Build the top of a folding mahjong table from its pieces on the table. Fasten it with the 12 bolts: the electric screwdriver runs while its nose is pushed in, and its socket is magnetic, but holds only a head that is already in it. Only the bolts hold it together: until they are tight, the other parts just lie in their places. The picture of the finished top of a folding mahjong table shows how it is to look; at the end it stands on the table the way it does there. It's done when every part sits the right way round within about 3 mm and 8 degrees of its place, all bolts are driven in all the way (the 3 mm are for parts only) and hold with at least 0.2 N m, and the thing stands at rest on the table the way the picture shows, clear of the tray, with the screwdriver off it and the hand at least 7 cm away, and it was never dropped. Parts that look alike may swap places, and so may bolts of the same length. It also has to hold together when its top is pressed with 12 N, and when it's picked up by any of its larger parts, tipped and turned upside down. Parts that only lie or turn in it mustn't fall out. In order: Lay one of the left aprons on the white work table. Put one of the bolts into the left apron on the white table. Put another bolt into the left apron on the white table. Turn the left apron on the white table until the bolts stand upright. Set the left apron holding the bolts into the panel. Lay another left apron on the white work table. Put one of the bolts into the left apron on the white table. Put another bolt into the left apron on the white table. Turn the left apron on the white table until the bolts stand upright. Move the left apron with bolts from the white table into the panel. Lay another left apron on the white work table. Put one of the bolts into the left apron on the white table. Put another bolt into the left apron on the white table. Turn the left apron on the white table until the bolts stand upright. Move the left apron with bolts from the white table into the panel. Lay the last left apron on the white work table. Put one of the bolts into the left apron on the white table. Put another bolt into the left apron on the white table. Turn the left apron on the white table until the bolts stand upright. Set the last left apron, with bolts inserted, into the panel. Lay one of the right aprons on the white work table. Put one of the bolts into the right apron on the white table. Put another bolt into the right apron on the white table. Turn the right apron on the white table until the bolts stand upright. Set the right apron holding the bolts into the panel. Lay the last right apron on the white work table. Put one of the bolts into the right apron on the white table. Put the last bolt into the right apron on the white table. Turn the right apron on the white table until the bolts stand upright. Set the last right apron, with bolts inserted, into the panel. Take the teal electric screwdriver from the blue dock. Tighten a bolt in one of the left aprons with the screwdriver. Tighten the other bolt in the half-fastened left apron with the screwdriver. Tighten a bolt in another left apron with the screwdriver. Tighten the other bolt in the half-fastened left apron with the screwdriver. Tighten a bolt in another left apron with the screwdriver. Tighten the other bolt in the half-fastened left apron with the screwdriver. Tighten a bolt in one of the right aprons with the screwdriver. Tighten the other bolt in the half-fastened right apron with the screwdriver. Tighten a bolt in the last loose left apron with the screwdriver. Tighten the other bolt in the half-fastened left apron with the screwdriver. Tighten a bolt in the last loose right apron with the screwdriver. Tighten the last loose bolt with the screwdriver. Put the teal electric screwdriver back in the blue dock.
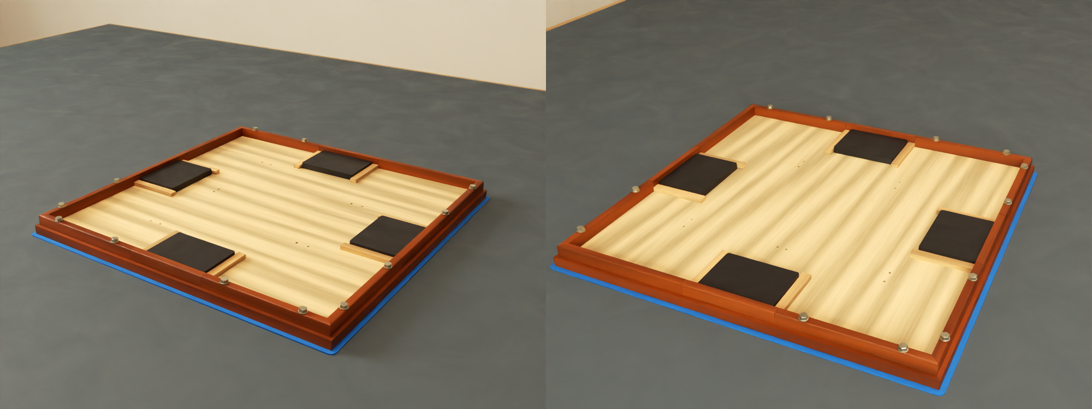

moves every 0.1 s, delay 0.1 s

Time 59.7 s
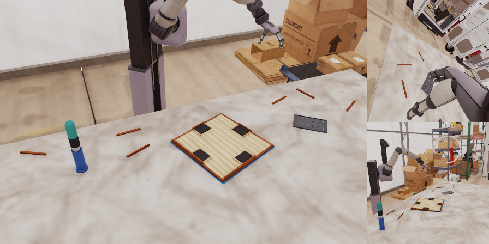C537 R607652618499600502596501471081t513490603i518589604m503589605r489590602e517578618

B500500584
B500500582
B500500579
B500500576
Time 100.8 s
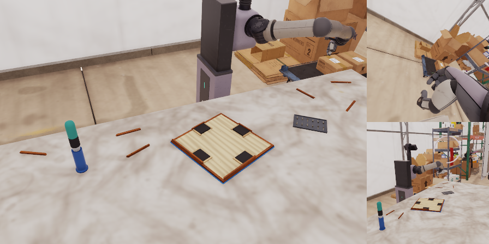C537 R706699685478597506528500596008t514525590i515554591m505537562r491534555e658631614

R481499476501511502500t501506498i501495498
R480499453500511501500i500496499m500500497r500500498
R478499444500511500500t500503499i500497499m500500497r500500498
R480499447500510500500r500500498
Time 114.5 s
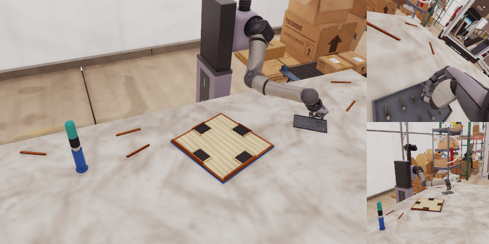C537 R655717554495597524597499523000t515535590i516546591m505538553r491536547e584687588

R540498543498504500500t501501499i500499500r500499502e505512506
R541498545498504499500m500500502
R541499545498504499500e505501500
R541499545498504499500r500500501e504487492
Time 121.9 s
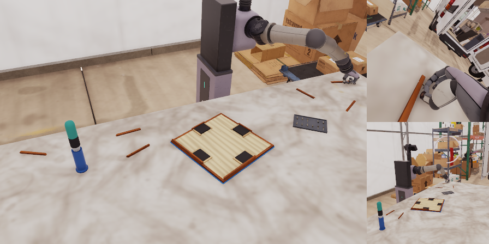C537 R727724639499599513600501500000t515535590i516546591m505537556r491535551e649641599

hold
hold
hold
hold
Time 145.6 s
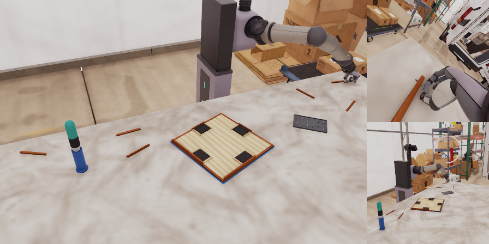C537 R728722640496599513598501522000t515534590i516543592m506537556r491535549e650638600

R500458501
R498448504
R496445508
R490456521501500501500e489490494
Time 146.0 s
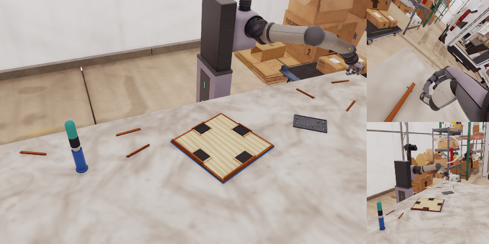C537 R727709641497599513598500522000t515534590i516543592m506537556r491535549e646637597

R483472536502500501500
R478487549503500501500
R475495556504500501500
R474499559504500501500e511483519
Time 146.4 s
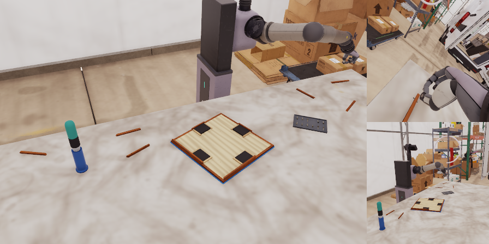C537 R722699653496599515598501522000t515534590i516543592m506537556r491535549e644632597

R474500560504500501500
R474500560504500501500
R475500560504500501500
R475500556504500501500
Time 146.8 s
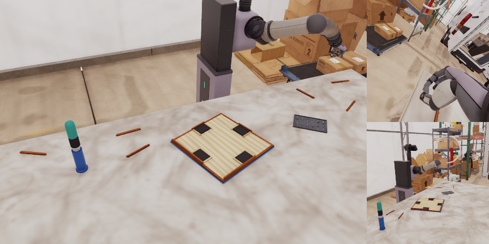C537 R711699676494598520598501521000t515534590i516543592m506537556r491535549e649624607

R475500551504500501500e515495523
R479500527t500502499i500498499m500500501r500500501
R485500495503500500500t500498500i499503500m500499503r500499503
R492499463t500494500i499508500m500499506r500499505
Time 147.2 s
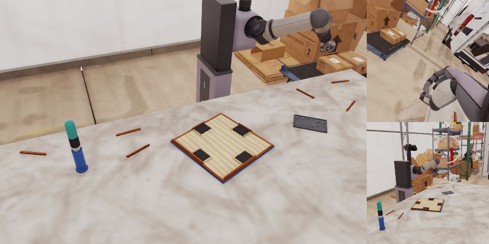C537 R704700688493597523598502521000t514534590i516543592m506537556r491535550e653623613

R495499445t500494500i499509500m500499504r500499505
R496500445i499506500m500499503
R495500454m500500502e468535458
R496500462e470549463
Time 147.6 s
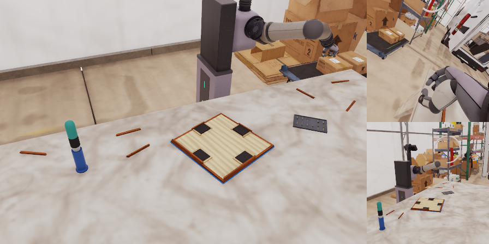C537 R703699670494597525598501521003t514528590i515551592m506536561r492534555e644629598

R496500466e470577467
R494500470e469604478
R491500473e471603491
R490500472
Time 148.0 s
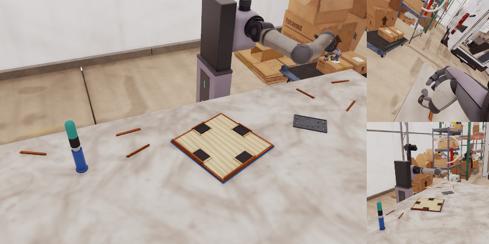C537 R701699658494596526597500522004t514527590i515552592m506536562r492534555e631663585

R489501469e472545499
R488500461e467527497
R485499450
R482499442
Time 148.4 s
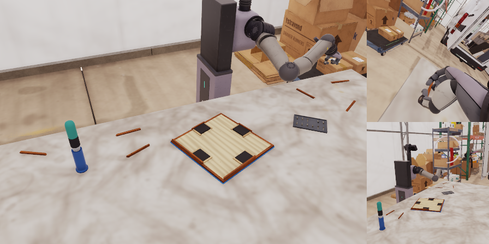C537 R698699647494597525597500522004t514527590i515552592m506536562r492534555e623675585

R479500439
R475500440
R470500442
R465499444e461519509
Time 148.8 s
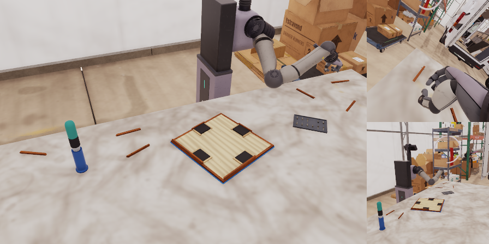C537 R690699624494597525597500522004t514527590i515552592m506536562r492534555e604687586

R463499445
R465499445
R468499445e475506507
R473499443
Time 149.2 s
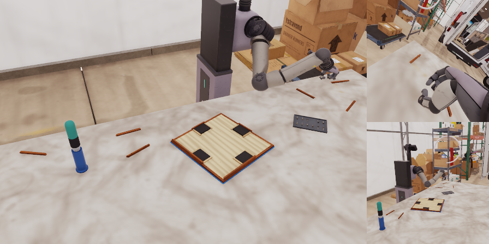C537 R679699607495597525597499522004t514527590i515552592m506536562r492534555e594691589

R477500441e490499502
R479500438
R480499438
R480498438e502490493
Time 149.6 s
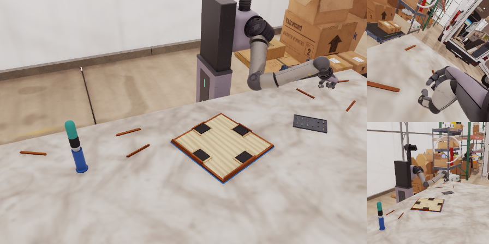C537 R671699583495597525597499522004t514527590i515552592m506536562r492534555e589690589

R480498439
R480499439
R481499439e511481488
R481500440
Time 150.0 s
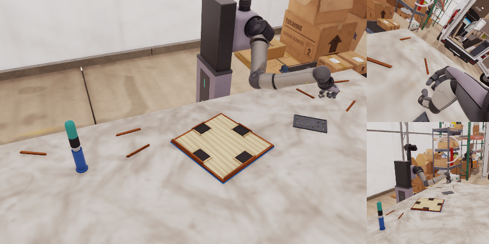C537 R664699561495597525597499522004t514527590i515552592m506536562r492534555e591685586

R482501442
R485508454
R490516469
R495526485e507501500
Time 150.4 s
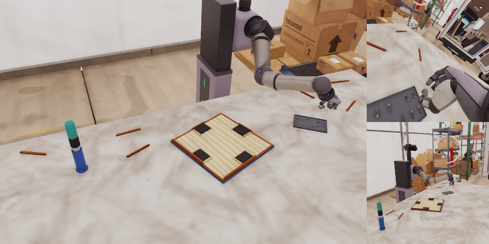C537 R659702544496597525597499522004t514527590i515552592m506536562r492534555e596678582

R498531495
R500531499
R501526501
R501519501
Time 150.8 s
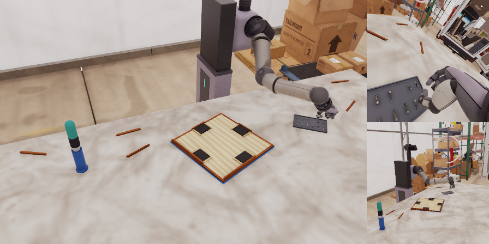C537 R659711542495597525597499522004t514527590i515552592m506536562r492534555e596680583

R501513501
R500507501
hold
hold
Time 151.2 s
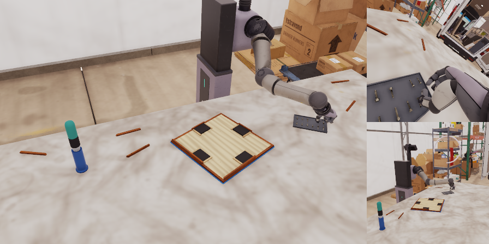C537 R659716542495597525598499522004t514527590i515552592m506536562r492534555e596682584

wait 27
R501500502
R500503507
R499507513e492513506
R497512519
R497516520
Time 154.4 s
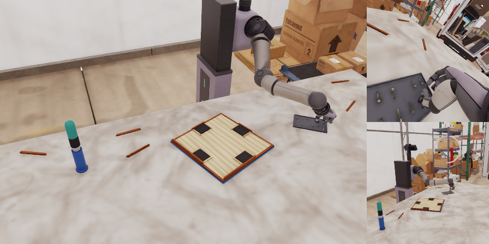C537 R659717544495597525598499522004t514527590i515552592m506536562r492534555e594685586

R498515515
R499511508
R500506504
hold
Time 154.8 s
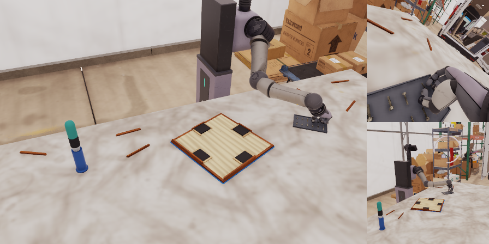C537 R658722549495597525598499522004t514527590i515552592m506536562r492534555e591689588

R501501501
hold
hold
hold
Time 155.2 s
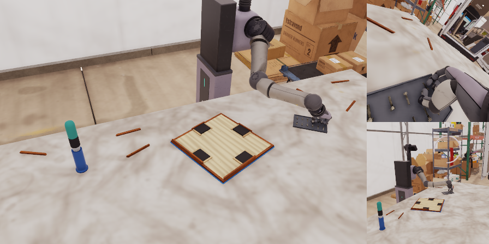C537 R658723549495597525598499522004t515527590i515552592m506536562r492534555e591689588

R500500501
hold
Rt500499501
hold
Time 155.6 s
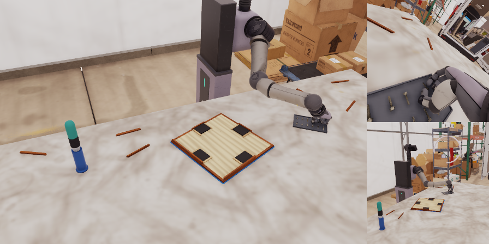C537 R658723549495597525598499522004t515527590i515552592m506536562r492534555e591689588

Rt500502500i500499500
Rt501505499i501496499m500500498r500500499
R500501501t501507497i501494497m500500497r500500497
hold
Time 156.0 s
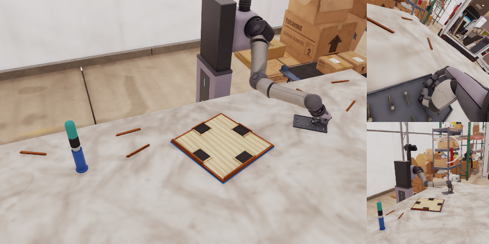C537 R658723549495597525598499522002t515529590i515551591m506536562r492534555e591689588

Rt500503499i500497499m500500497r500500498
Rt500502500i500498500m500500497r500500498
Rt500502500r500500498
R501500501t500503499i500497499m500500497r500500498
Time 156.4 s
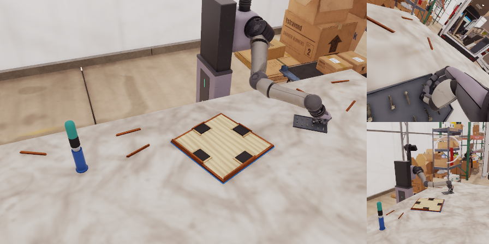C537 R658723549495597525598499522000t515534588i516546589m506536558r492534552e591689588

Rt500503499r500500498
Rt500502500i500498500m500500497r500501498
R500501501t500501500i500499500m500501498
Rt500500501i500500501m500501500r500501499
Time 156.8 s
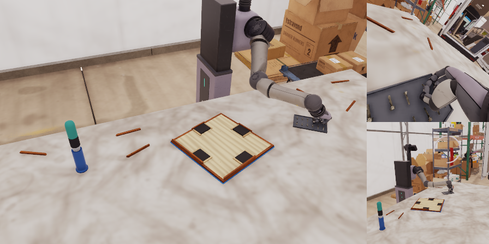C537 R658723549495597525598499522000t515534589i516546590m506536555r492534549e591689588

R500501501t500502499i500498499
R500500501i500499500
Rm500500501r500500501
hold
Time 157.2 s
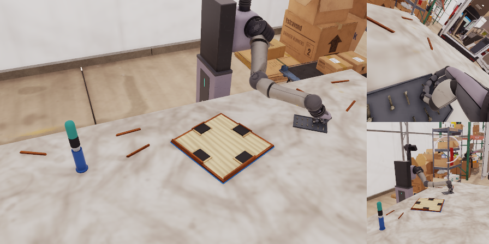C537 R658723549495597525598499522000t515534589i516546590m506537555r491535548e591689588

Ri500498500m500500501
Rt500503499i500497499
Rt500504499m500500499r500500499
Ri501496498r500501499
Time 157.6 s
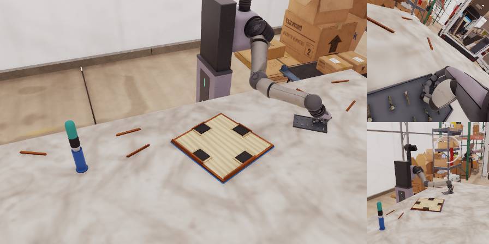C537 R658723549495597525598499522000t515534589i516545590m506537555r491535549e591689588

Rt501505498m500501498r500501498
R500499501
R500496501
R500494501
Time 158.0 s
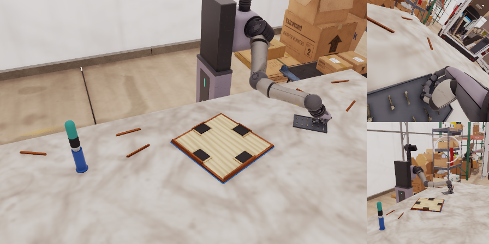C537 R658723549495597525598499522000t515535589i516545590m506538553r491536547e591689588

R500492501m500500499
R501492502
R501494502
hold
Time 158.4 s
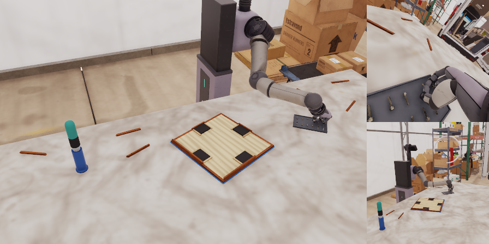C537 R658721549495597525598499522000t515535589i516546590m506538553r491536547e590688587

hold
hold
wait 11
R500498501t500504498i500496498
R501493503t500503499i500497499
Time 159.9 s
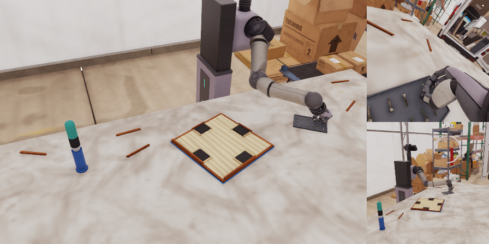C537 R658720549495597525598499522000t515535589i516546590m506538553r491536547e590688587

R505490508499500500500t500502499i500498499
R514489521m500500501
R522492533498500500500m500499502r500500501e498510506
R530495544i500499499r500499501
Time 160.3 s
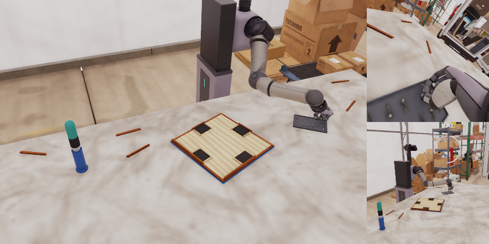C537 R660718553495597524598499522000t515535590i516546591m506538553r491536547e589689588

R533497550498500500500t500501499m500499502r500499502
R534498552498499500500e503512507
R534498552498499499500i500499500m500500502
R534498551r500500501e502496497
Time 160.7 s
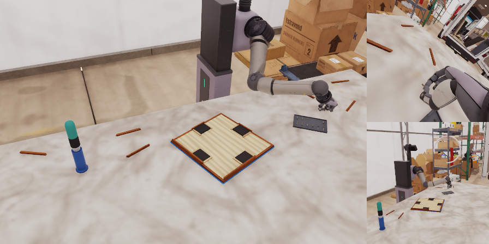C537 R671717570494598521597501523000t515535589i516546591m506537555r491535549e590693590

R533499551498500499500e500484490
R532500551
R532500551498499499500
R533500551
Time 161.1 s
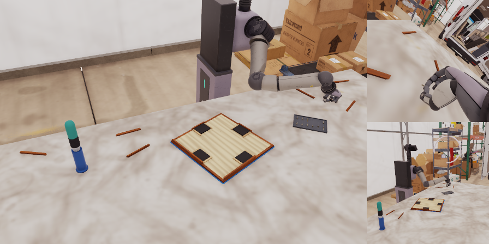C537 R681717585495598519597501523000t515535589i516546591m506537556r491535550e590689588

R533500551498499499500e524495495
R533500551r500500501
R533499551498499499500
R533498551498499499500e536489495
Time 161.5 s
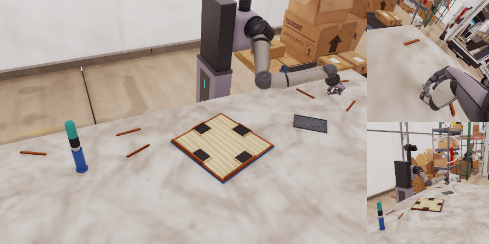C537 R692717603495598517597501524000t515535589i516546591m506537556r491535550e598687586

R533498552498499499500
R534499552498500499500
R532501551498500499500
R527505545e544461497
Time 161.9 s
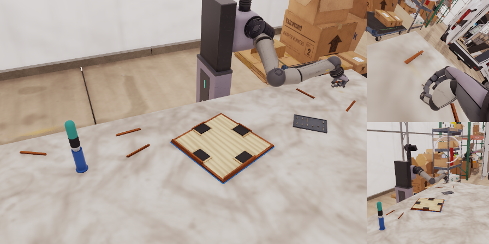C537 R703717621495599515597501525000t515535589i516546591m506537556r491535551e612681584

R520509535499500499500m500500501
R511512522
R504511511
R500509504
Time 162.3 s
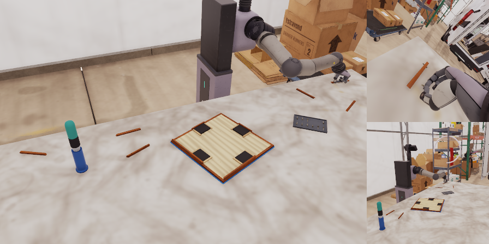C537 R711720634495599513597501525000t515535589i516546591m506537557r491535551e625668584

hold
R500502501
hold
hold
